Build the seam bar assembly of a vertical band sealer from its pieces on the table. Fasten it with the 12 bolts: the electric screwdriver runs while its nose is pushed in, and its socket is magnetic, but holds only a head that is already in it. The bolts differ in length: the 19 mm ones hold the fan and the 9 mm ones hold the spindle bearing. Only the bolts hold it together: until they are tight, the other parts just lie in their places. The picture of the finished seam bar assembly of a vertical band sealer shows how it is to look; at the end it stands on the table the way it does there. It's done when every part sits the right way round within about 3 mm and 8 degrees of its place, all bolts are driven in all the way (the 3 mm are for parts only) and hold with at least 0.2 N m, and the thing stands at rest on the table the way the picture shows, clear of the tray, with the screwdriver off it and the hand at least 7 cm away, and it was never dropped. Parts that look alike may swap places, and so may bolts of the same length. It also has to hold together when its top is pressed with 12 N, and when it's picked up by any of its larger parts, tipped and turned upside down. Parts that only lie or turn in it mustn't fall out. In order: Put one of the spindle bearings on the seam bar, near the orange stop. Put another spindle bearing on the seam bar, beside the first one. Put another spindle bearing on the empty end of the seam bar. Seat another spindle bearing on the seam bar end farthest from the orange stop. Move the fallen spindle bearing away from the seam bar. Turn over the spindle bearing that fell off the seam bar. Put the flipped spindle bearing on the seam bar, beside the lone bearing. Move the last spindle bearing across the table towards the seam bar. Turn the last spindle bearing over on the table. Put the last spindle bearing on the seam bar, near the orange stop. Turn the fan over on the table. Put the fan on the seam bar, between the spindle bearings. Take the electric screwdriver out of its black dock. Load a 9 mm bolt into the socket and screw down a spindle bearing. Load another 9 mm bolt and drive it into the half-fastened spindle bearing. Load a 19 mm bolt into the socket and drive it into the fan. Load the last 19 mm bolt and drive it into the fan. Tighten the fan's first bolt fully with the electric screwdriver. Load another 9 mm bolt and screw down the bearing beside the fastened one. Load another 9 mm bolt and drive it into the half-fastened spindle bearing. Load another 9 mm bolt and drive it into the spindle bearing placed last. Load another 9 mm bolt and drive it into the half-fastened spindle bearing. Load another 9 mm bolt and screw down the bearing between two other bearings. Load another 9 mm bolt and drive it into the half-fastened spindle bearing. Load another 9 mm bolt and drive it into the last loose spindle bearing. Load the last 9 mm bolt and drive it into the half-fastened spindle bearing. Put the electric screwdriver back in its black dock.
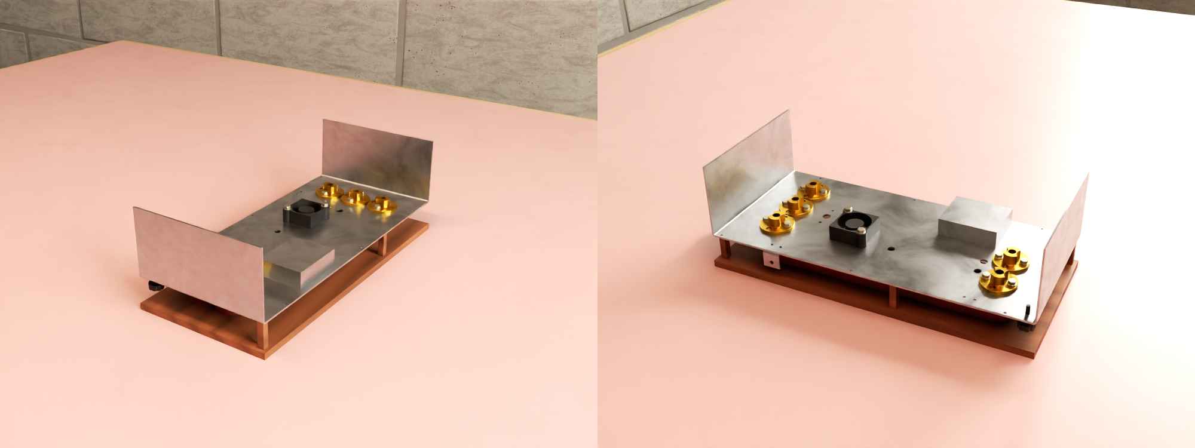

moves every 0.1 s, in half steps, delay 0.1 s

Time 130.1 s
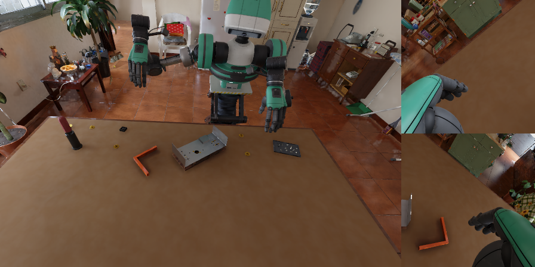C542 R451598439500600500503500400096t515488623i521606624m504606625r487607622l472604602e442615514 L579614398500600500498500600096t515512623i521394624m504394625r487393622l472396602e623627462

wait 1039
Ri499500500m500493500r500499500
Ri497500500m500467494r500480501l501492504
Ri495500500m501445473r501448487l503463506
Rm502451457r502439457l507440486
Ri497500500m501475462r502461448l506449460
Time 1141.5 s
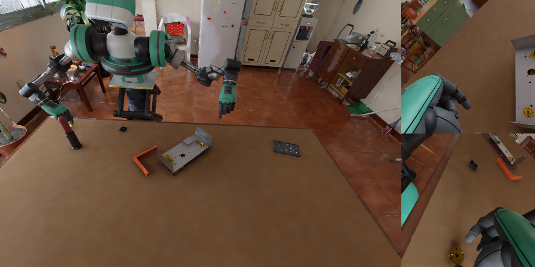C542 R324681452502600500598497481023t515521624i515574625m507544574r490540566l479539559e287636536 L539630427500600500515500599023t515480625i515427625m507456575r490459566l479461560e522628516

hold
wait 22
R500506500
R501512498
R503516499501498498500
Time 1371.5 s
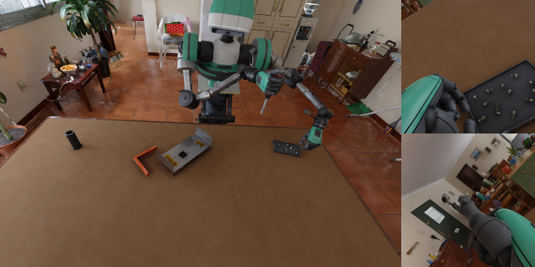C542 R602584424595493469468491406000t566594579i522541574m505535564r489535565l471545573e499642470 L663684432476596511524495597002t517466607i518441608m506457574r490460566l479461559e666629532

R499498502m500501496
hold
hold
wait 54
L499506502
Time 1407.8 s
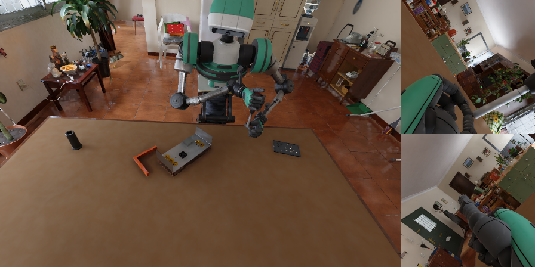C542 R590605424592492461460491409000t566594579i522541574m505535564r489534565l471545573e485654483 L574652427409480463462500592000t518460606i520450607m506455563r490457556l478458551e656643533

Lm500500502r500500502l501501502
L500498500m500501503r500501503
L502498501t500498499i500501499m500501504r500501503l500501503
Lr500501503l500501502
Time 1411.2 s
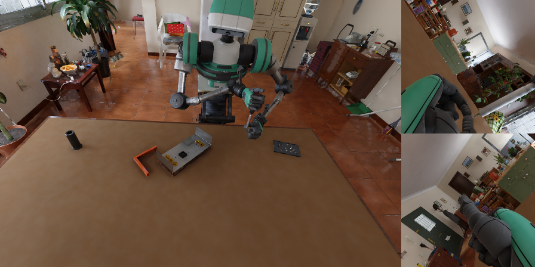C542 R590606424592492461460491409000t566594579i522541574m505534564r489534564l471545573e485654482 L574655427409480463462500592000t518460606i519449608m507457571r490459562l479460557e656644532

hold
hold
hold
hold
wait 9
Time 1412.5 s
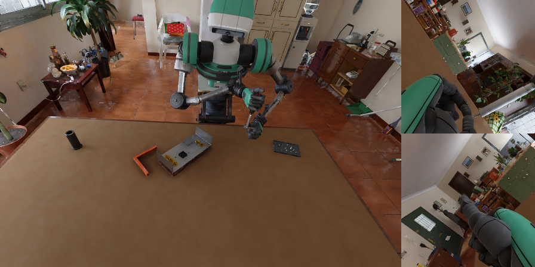C542 R590606424592492461460491409000t566594579i522541574m505534564r489534564l471545573e485654482 L574655427409480463462500592000t518460606i519449608m507457571r490459562l479460557e656644532

hold
hold
hold
hold
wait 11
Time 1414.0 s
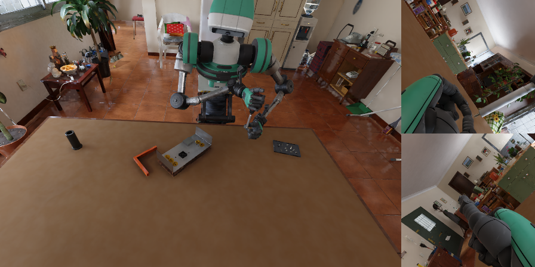C542 R590606424592492461460491409000t566594579i522541574m505534564r489534564l471545573e485654482 L574655427409480463462500592000t518460606i519449608m507457571r490459562l479460557e656644532

hold
hold
hold
hold
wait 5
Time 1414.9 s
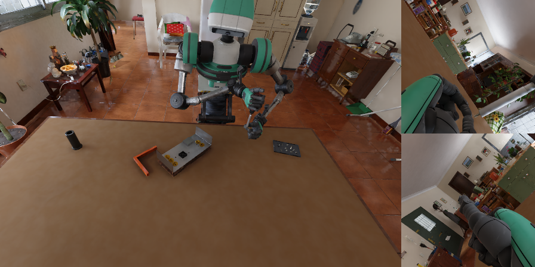C542 R590606424592492461460491409000t566594579i522541573m505534564r489534564l471545573e485654482 L574655427409480463462500592000t518460606i519449608m507457571r490459562l479460557e656644532

hold
hold
hold
hold
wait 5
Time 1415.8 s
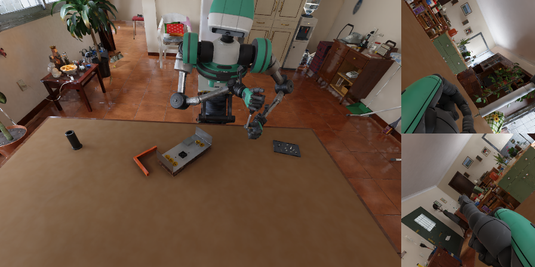C542 R590606424592492461460491409000t566594579i522541573m505534564r489534564l471545573e485654482 L574655427409480463462500592000t518460606i519449608m507457571r490459562l479460557e656644532

hold
hold
hold
hold
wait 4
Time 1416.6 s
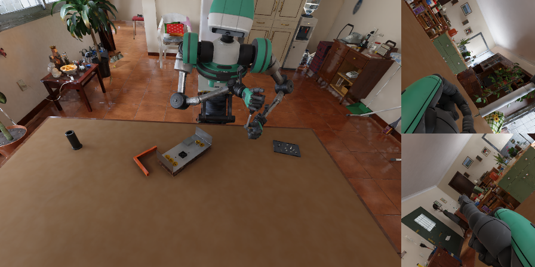C542 R590606424592492461460491409000t566594579i522541573m505534564r489534564l471545573e485654482 L574655427409480463462500592000t518460606i519449608m507457571r490459562l479460557e656644532

hold
hold
hold
hold
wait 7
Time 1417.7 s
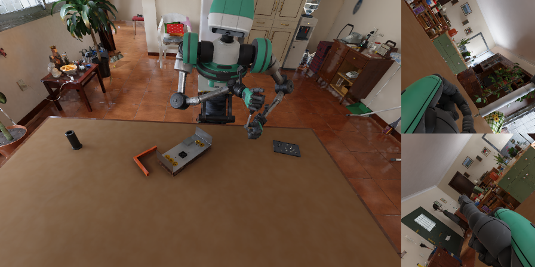C542 R590606424592492461460491409000t566594579i522541573m505534564r489534564l471545573e485654482 L574655427409480463462500592000t518460606i519449608m507457571r490459562l479460557e656644532

hold
hold
hold
hold
hold
Rr500501497
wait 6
Lt500500499i500498500m500500501r500501501l500500501
Lt500503500i499494500m500500502r500500502l500500502
Lt500505500i499492500
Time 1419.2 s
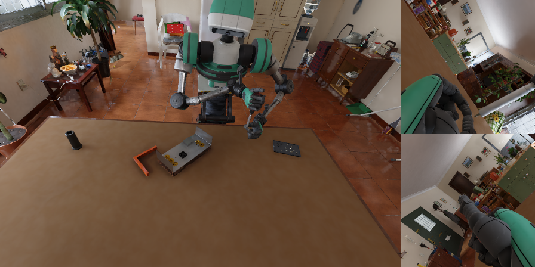C542 R590606424592492461460491409000t566594579i522541573m505534564r489534564l471545573e485654482 L574655427409480463462500592000t518460606i519449608m507457571r490459563l479460557e656644532

Lm499500502r500500502
Ll500501501
hold
R500494500
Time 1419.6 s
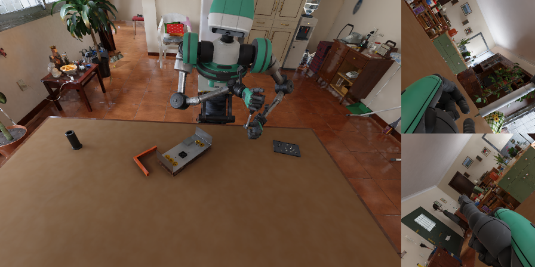C542 R590606424592492461460491409000t566594579i522541573m505534564r489534564l471545573e485654482 L574655427409480463462500592001t517465606i518441608m506457574r490459565l479461559e656644532

R500490500 Lr500500501
R500484500
R496484499 L497500501501500498500
R474494500 L486504496504502486500
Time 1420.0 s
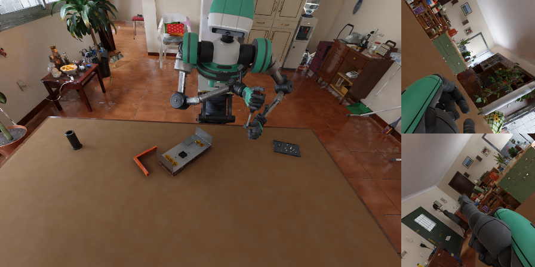C542 R590604424592492461460491409000t566594579i522541573m505534564r489534564l471545573e485653482 L574655427409481463462500592001t517465606i518441608m506457574r490459566l479461559e656644532

R446508498499502502500 L472508491509504472500
R418520494500504500500 L464510488510508463500
R403524491500504500500m500501496 L462510489510510463500
R396530491502506501500 L463514490509512465500
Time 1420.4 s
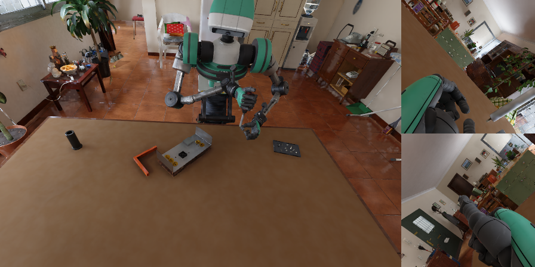C542 R578606422591492459459491409000t566594579i522541573m505534564r489534564l471545573e477653484 L569657425406500466466501594001t517465606i518441608m506457574r490459566l479461559e651648535

R397536492 L465516491509514465500
R399540493500504500500 L466516490508518467500
R402544492500504500500 L466514487508520467500e479516460
R405548492500506500500m500501496 L467514485507524468500
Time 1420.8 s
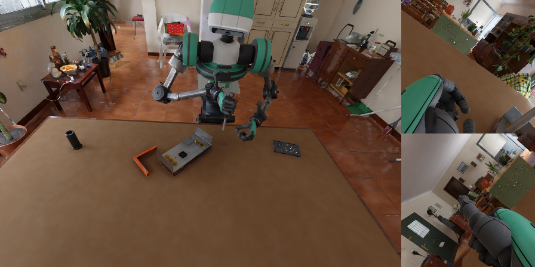C542 R557613421590492456456491411000t566594579i522541573m505534564r489534564l471545573e457652495 L561661424406523477477503597001t517465606i518441608m506457574r490459566l479461559e638658536

R408552494r500501497 L466514487504526472500
R417552495501504503500 L467518488503528473500
R431548495501504503500 L468520486502528475500
R457542496i500500496 L470522487501530477500
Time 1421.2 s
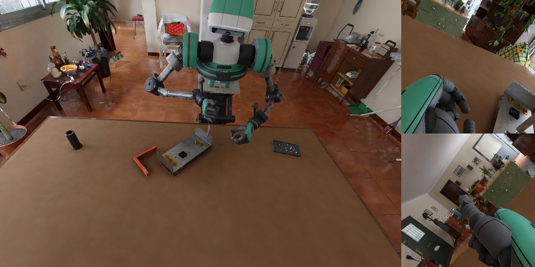C542 R539624419588493454453491412000t566594579i522541573m505534563r489534564l471545573e442647509 L555665421409542495495502600001t517465606i518441608m506457574r490459566l479461559e639657523

R481538497m500501496 L472522488500532478500
R496532499 L472520488499534480500
R499528502r500501497 L473518487498534482500
R501518503 L472518488499534483500
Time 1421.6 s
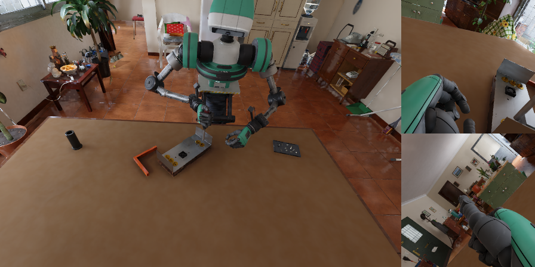C542 R535631419588493453453491412000t566594579i521541573m505534563r489534564l471545573e441647515 L549670420418555515518502598001t517465606i518441608m506457574r490459566l479461559e640654509

R502510501 L473518490498534484500
L473520490496536485500
R500502500 L473520490494536487500
R500502500 L472518491495536489500
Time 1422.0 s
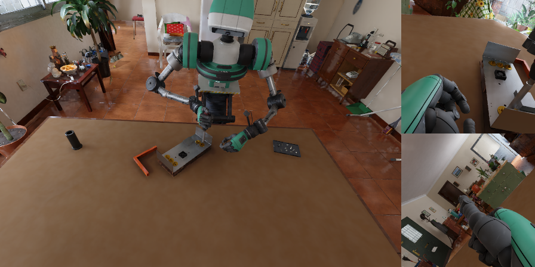C542 R536633419588493453453491412000t566594579i521541573m505534563r489534564l471545573e442649517 L544675418430563532542500591001t517465606i518441608m506457574r490459566l479461559e635652496

R500504500 L472518491494536491500
L472518491494538491500
L474518492494536491500
L482510495496522495500
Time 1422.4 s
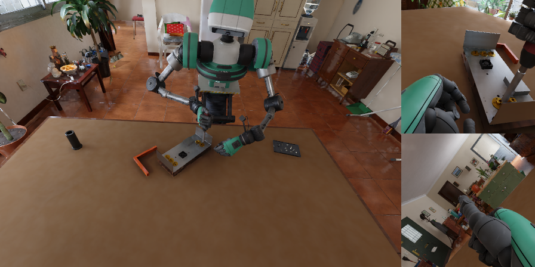C542 R536634419588493453453491412000t566594579i521541573m505534563r489534564l471545573e443649517 L539679417444569547564500577001t517465606i518441608m506457574r490459566l479461559e626649486

hold
hold
hold
hold
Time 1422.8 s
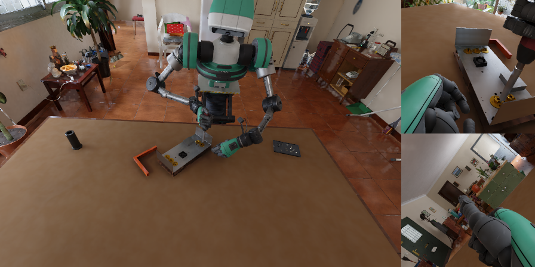C542 R536634419588493453453491412000t566594579i521541573m505534563r489534564l471545573e443649517 L537680416448570549569500572001t517465606i518441608m506457574r490459566l479461559e622648482

L500500500
hold
hold
hold
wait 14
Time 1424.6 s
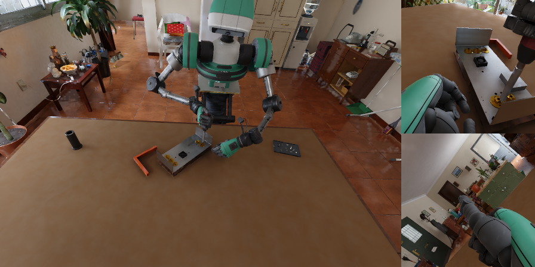C542 R536634419588493453453491412000t566594579i521541573m505534563r489534564l471545573e442649517 L537680416448570549569500573001t517465606i518441608m506457574r490459566l479461559e622648482

hold
hold
hold
hold
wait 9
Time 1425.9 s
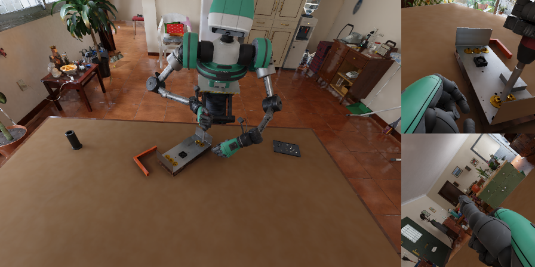C542 R536634419588493453453491412000t566594579i521541573m505534563r489534564l471545573e442649517 L537680416448570549569500573001t517465606i518441608m506457574r490459566l479461559e622648482

hold
hold
hold
hold
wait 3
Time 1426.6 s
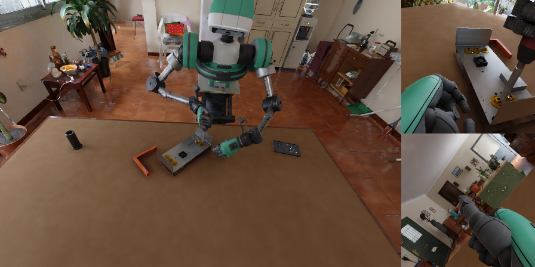C542 R536634419588493453453491412000t566594579i521541573m505534563r489534564l471545573e442649517 L537680416448570549569500573001t517465606i518441608m506457574r490459566l479461559e622648482

hold
hold
hold
hold
Rm500501496
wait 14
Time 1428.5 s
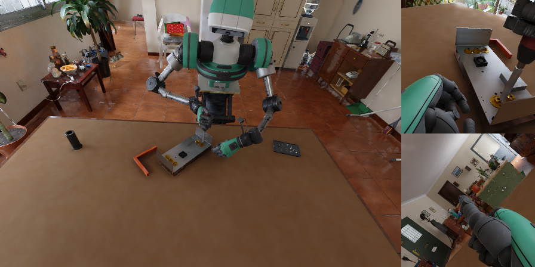C542 R536634419588493453453491412000t566594579i521541573m505534563r489534564l471545573e442649517 L537680416448570549569500573001t517465606i518441608m506457574r490459566l479461559e622648482

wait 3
Rr500501497
R502498501
R503498502
R505498503
R505500503
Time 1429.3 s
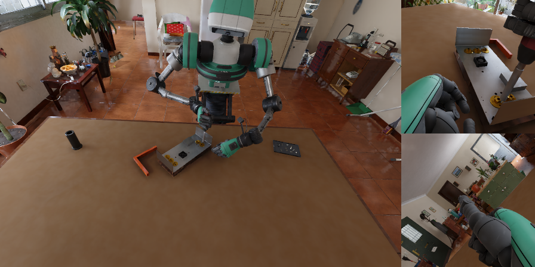C542 R536634419588493453453491412000t566594579i521540573m505534563r489534564l471545573e443649517 L537680416448570549569500573001t517465606i518441608m506457574r490459566l479461559e622648482

hold
R502500501
R502500501
hold
hold
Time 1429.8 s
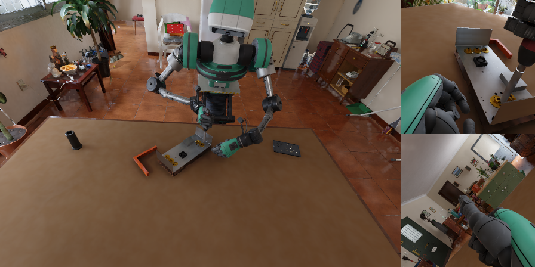C542 R537634419588493453453491412000t566594579i521540573m505534563r489534564l471545573e443649517 L537680416448570549569500573001t517465606i518441608m506457574r490459566l479461559e622648482

hold
hold
hold
hold
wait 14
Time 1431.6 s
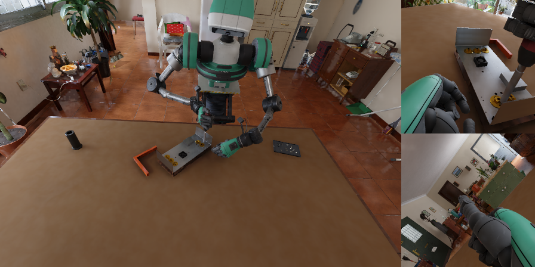C542 R537634419588493453453491412000t566594579i521540573m505534563r489534564l471545573e443649517 L537680416448570549569500573001t517465606i518441608m506457574r490459566l479461559e622648482

hold
hold
hold
hold
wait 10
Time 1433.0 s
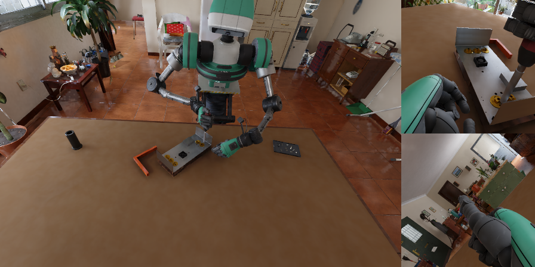C542 R537634419588493453453491412000t566594579i521540573m505534563r489534564l471545573e443649517 L537680416448570549569500573001t517465606i518441608m506457574r490459566l479461559e622648482

hold
hold
hold
hold
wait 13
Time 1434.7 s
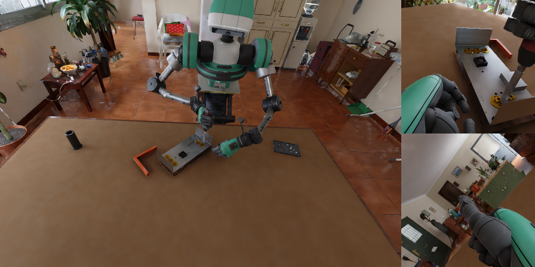C542 R537634419588493453453491412000t566594579i521540573m505534563r489534564l471545573e443649517 L537680416448570549569500573001t517465606i518441608m506457574r490459566l479461559e622648482

hold
hold
hold
hold
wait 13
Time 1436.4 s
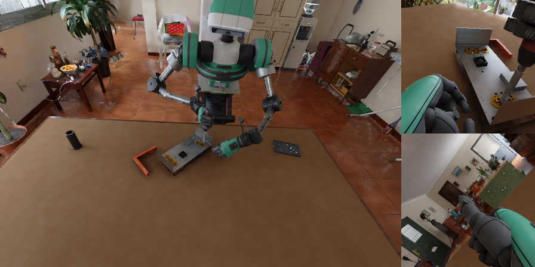C542 R537634419588493453453491412000t566594579i521540573m505534563r489534564l471545573e443649517 L537680416448570549569500573001t517465606i518441608m506457574r490459566l479461559e622648482

R500500500
R500502500
R500504500
R500504500
R500504500
R499504502
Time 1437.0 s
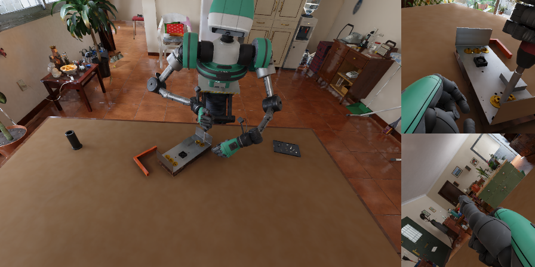C542 R537635419588493453453491412000t566594579i521540573m505534563r489534564l471545573e444650518 L537680416448570549569500573001t517465606i518441608m506457574r490459566l479461559e622648482

R499504502
hold
R500502500
R500500500
